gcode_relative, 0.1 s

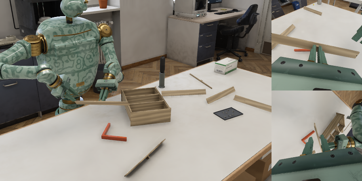R 463 -209 202, 6 64 -76, -48 69 54, 26. L 557 -102 179, 48 -69 -54, -86 -49 -14, 7. Base. Camera 1685 -828 834, -70 59 -41, 65 76 0

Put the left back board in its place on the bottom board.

T1 G91 G1 X-0.1 Y-2.4 Z-0.6 A-1.6 B0.6 C0.7 S27.5
T2 G91 G1 X-1.3 Y6.6 Z-0.5 A1.8 B0.2 C-1.5 S0.0
